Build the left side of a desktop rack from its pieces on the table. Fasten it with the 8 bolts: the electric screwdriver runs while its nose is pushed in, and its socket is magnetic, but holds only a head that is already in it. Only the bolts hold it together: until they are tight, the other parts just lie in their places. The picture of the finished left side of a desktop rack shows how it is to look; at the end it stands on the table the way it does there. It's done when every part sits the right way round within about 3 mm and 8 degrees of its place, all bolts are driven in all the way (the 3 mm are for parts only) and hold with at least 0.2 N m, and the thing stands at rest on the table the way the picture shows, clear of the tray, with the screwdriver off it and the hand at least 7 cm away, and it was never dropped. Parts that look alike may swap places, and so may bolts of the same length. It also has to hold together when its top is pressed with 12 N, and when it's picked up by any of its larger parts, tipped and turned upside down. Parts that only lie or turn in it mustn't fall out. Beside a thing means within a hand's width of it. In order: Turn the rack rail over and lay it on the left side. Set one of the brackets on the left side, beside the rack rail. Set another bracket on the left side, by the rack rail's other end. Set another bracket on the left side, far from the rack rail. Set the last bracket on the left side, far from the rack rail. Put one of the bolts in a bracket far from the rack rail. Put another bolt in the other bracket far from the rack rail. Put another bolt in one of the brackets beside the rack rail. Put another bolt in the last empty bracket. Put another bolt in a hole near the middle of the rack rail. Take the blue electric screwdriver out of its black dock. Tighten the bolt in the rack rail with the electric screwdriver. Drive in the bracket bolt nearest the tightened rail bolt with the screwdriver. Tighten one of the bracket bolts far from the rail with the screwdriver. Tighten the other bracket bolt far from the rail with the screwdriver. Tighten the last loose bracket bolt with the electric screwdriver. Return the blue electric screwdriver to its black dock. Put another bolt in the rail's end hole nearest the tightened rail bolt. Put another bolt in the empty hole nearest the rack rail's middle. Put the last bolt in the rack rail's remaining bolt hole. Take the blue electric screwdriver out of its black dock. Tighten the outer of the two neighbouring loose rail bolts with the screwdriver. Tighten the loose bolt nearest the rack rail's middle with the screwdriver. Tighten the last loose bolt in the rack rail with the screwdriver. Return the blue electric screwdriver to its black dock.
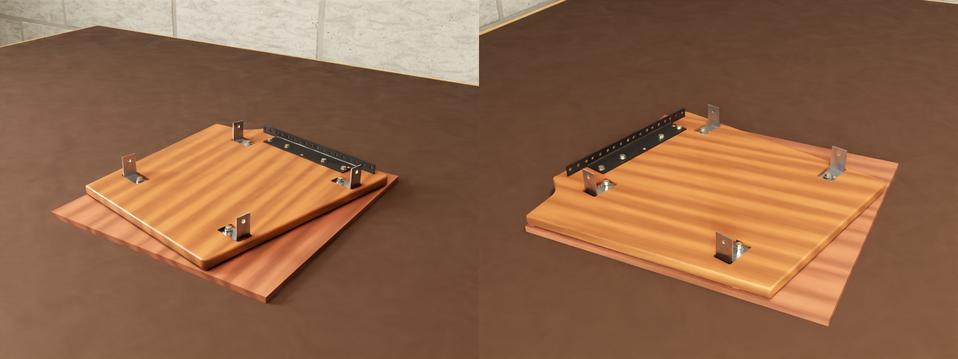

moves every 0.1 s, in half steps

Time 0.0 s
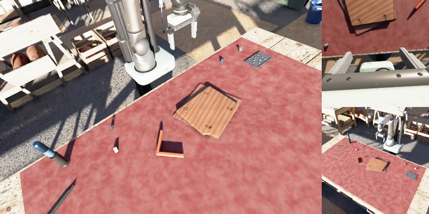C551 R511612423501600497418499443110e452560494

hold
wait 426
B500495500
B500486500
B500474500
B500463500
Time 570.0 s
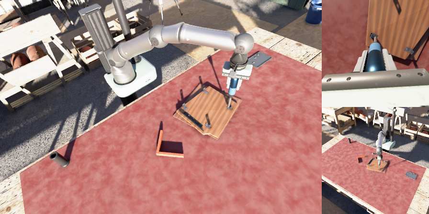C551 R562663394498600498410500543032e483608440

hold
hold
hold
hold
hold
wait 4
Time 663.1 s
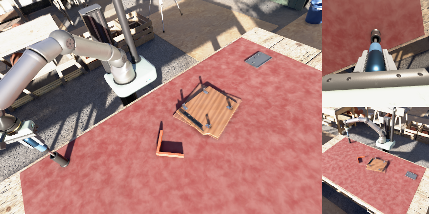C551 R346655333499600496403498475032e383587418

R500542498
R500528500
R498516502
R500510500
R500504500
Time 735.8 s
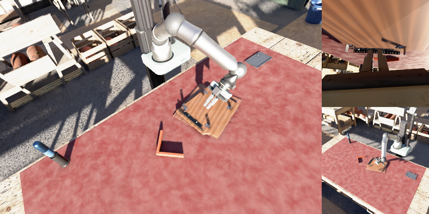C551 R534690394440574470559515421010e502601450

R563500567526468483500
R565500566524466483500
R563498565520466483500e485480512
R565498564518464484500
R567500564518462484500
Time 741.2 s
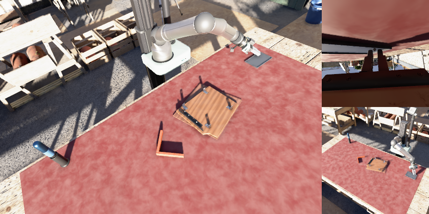C551 R639702501577560478528499596010e539614465

R502506498
R500504498
hold
R500502498
R500502498500500500497
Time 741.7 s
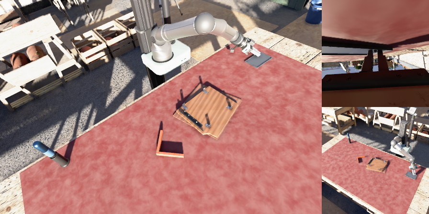C551 R640702501577560478528499596007e539615465

hold
R500502500
hold
R500502500500500500497
hold
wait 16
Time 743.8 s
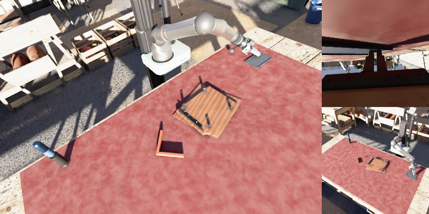C551 R639702501577559478528499596006e539615465

R500490500
R500472500
R493452495506504499500
R482440486516512500500e461458491
R470450473528522498500
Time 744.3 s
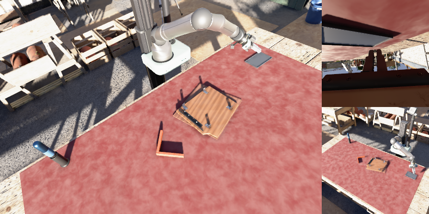C551 R638693499576561478532494594006e534608465

R463476458538530497500
R462492450544534496500
R460498451546536496500e446514452
R458500451546538498500
R457502449544540498500
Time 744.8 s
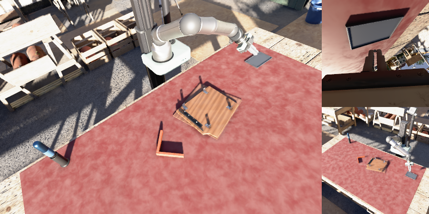C551 R627690487571568480559458569006e519608454

R458502451542540497500e447516460
R459502449542540497500
R457498449540542499500
R456496451540542499500e442512473
R454496451540542499500
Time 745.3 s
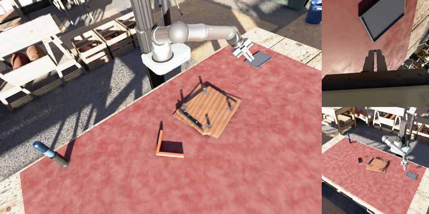C551 R615689474565574481576438520006e504611444

R456496451538544499500
R458498453536546499500e451514480
R460502451536546499500
R457502449534546498500
R456500451534548500500
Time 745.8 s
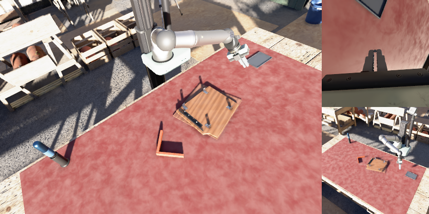C551 R604688461558580482571440464006e489615439

R454500451534548500500e452512490
R456500451532548500500
R456502451530550500500
R458502453530550500500e461510495
R458502453528550500500
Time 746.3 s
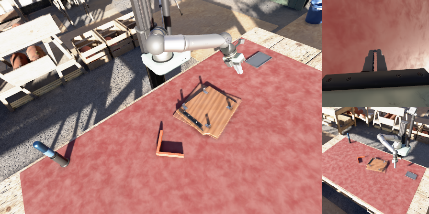C551 R592687447549585482543458420006e477617437

R458502451528552500500
R456502453526552501500e468504498
R454504451525552503500
R456504453524552501500
R458502453524554501500e474502503
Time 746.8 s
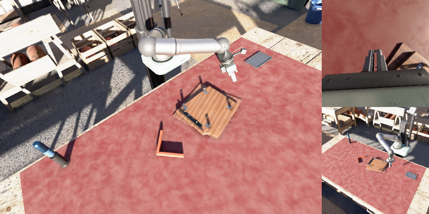C551 R580688433540590482497482402006e468617437

R456502451522554501500
R456502451520554501500
R455500449521554503500e480496504
R458500451519554504500
R458500453517556504500e486496504
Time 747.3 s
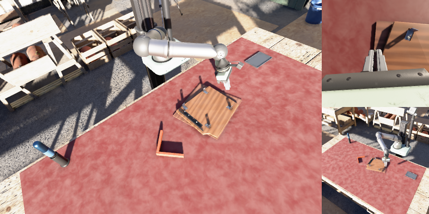C551 R568689418528594483447500415006e462616439

R458500453516556502500
R460502451516556502500
R459498449515556504500
R457498449513558504500e497492504
R458498451511558505500
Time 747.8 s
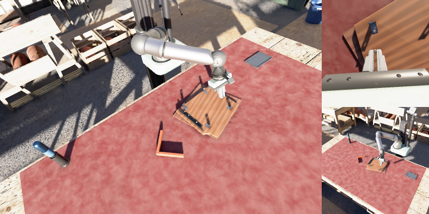C551 R556688404517597485410508456006e460615440

R456500451509556505500
R458500451508556503500e500496502
R455500449509558505500
R455502447507558505500
R457500449505558505500e508500499
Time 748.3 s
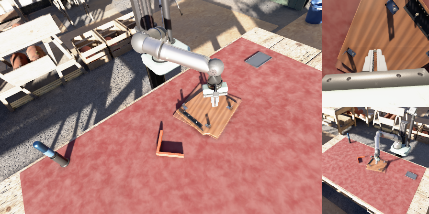C551 R543689389504599487401506511006e461613440

R453500449503558506500
R456500451503558506500
R458498453501558506500e514502496
R458500453501558506500
R458502453499558506500
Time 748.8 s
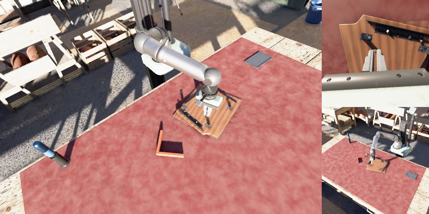C551 R529689376493599491422500563006e464614439

R467512460499548506500
R474528471499534504500
R486534484498520502500e503522490
R493526495
R498518498
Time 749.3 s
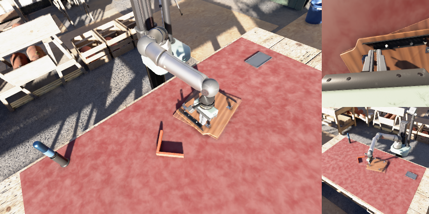C551 R523695369487599493443499582006e467618437

R498510500
R500506500
hold
hold
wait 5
R500500500500502500500
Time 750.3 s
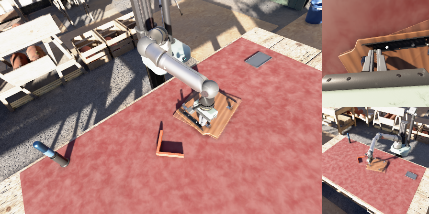C551 R523696369487599493443499582006e467618437

hold
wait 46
R500502502
hold
hold
R498502500
